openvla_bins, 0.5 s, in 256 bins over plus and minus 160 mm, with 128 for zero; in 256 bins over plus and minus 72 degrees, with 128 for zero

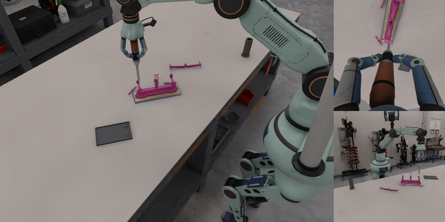R -128 -231 1021, 1 67 74, -1 74 -67, 22, tips 0 -25 145, 14 7 144, -14 6 144. Base. Camera 836, -1 -69 -73

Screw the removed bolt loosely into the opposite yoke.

125 126 137 129 144 145 12 128 128 128 128 128 128 128 128 128 128 128 128
